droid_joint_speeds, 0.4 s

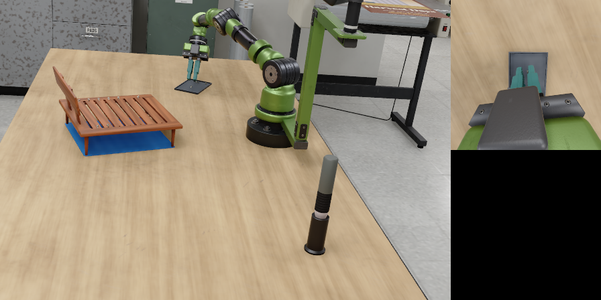R joints 57 69 -35 46 -91 -125 66, 230 -451 46, 13 48 -87, 97 -26 0, 12. Camera 432 1802 748, -14 -90 -40, -99 11 10

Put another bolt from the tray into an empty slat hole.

[0.00, 0.11, -0.02, -0.02, -0.01, 0.10, -0.09, 0.87]
